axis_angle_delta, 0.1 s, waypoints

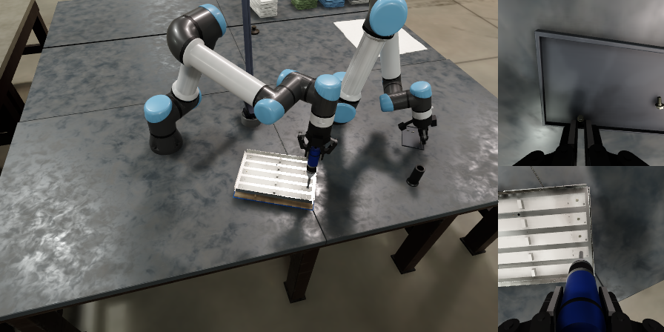R 492 102 234, 2 0 -100, 50 86 0, 38. L 348 719 30, 15 35 -93, -92 40 0, 7. Camera 1227 -321 1076, -65 16 -74, 24 97 0

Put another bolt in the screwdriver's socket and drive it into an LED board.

right position: 0.2 -0.1 0.0; rotation: -0.35 0.94 -0.04 0.6; gripper: 0.0
left position: 0.0 0.0 -0.2; rotation: -0.91 0.39 0.08 0.2; gripper: 0.9
